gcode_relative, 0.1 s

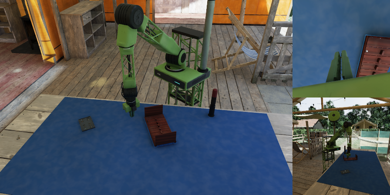R 610 96 80, -8 -11 -99, -99 14 7, 6. Base. Camera 1362 1135 1097, -54 -63 -56, -75 67 -3

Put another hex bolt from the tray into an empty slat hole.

G91 G1 X-11.9 Y14.6 Z-3.6 A3.7 B-0.8 C4.0 S0.2
